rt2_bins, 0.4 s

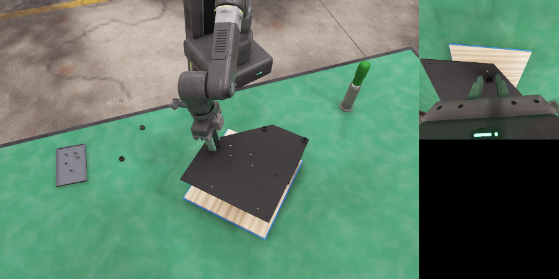R 461 -350 148, 18 15 -97, -63 77 0, 28. Camera 996 -699 1057, -49 31 -81, 53 85 0

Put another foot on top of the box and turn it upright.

0 128 129 127 130 127 128 191
